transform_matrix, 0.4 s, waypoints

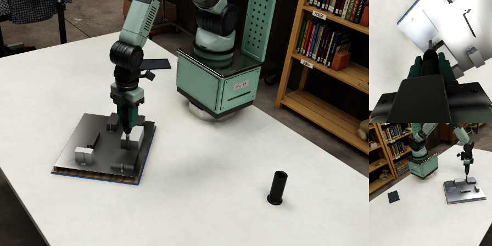R 457 93 926, 0 1 -100, 27 -96 -1, 33. Camera 1040 1032 1687, -54 -62 -57, -78 62 7
matrix: 0.962 0.272 -0.002 0.457 0.272 -0.962 0.008 0.093 0.000 -0.008 -1.000 0.926; gripper: 0.033

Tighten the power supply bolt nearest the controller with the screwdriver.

matrix: 0.837 0.546 0.000 0.460 0.546 -0.837 0.007 0.093 0.004 -0.006 -1.000 0.925; gripper: 0.000
